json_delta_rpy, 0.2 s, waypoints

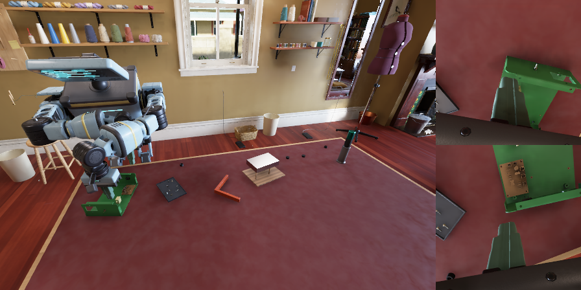R 404 124 136, 11 -2 -99, -24 -97 0, 0. L 621 73 135, -10 3 -99, -22 -98 0, 0. Base. Camera 1254 348 688, -84 20 -51, 23 97 0

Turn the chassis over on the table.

{"right": {"position": {"x": -2.3, "y": 1.9, "z": -27.3}, "rotation": {"roll": 1.2, "pitch": 5.2, "yaw": 0.0}}, "left": {"position": {"x": 3.2, "y": -0.1, "z": -25.0}, "rotation": {"roll": -1.2, "pitch": -4.8, "yaw": 0.0}}, "base": {"forward": 0.0, "left": -0.1, "turn_left": 0.0}}
